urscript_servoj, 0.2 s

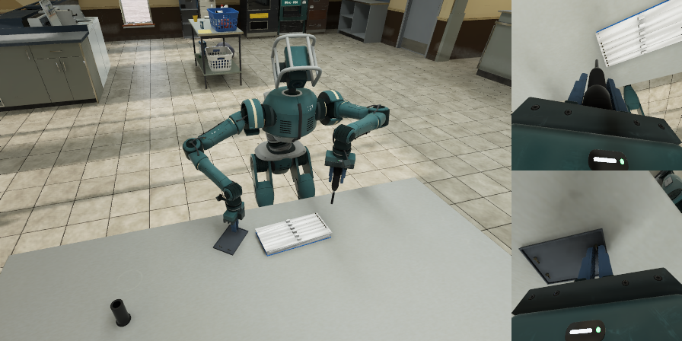R joints 47 70 -64 100 -106 78 160, 411 -394 15, 1 0 -100, -75 66 -1, 8. L joints 104 13 -91 76 -77 95 33, 500 21 265, 0 0 -100, -50 -87 0, 35. Torso joints 354. Base. Camera 1366 -572 999, -79 23 -57, 28 96 0
servoj([0.8143, 1.2272, -1.1106, 1.7510, -1.8558, 1.3543, 2.7863]) # right
rq_move(236) # right
servoj([1.8120, 0.2240, -1.5935, 1.3213, -1.3509, 1.6603, 0.5770]) # left
rq_move(175) # left
set_torso([0.354])
set_base([0.000, 0.000, 0.0000])

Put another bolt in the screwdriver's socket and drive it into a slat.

servoj([0.8133, 1.2264, -1.1110, 1.7496, -1.8566, 1.3525, 2.7863]) # right
rq_move(234) # right
servoj([1.8132, 0.2237, -1.5926, 1.3207, -1.3502, 1.6616, 0.5770]) # left
rq_move(255) # left
set_base([0.000, 0.000, 0.0002])
